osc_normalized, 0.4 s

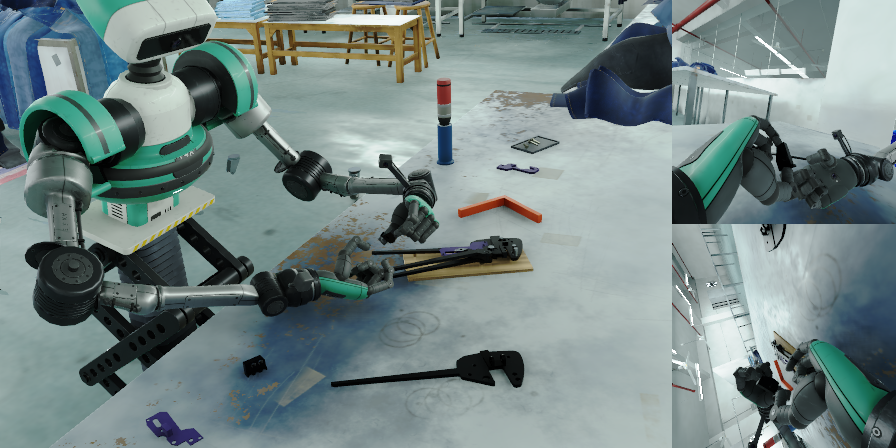R 553 28 101, 20 88 42, 67 19 -71, 18, tips 17 24 106, 17 71 107, 6 44 74, -10 40 66, -22 39 59. L 566 47 114, -18 -89 -42, -73 41 -55, 19, tips 16 -23 106, 17 -70 107, 6 -45 63, -10 -42 56, -22 -42 51. Base. Camera 1123 -990 720, -49 76 -43, 86 51 -9

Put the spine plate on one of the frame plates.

[-0.008, -0.031, 0.018, 0.000, 0.000, 0.000, 0.62, 0.000, 0.000, 0.000, 0.000, 0.000, 0.000, 0.000, 0.000, 0.000, 0.000, 0.000, 0.000, 0.000, 0.000, 0.000, 0.000, 0.000, 0.000, 0.000, 0.000, 0.000, 0.92, 0.000, 0.000, 0.000, 0.000, 0.000, 0.000, 0.000, 0.000, 0.000, 0.000, 0.000, 0.000, 0.000, 0.000, 0.000, 0.000, 0.000, 0.000]
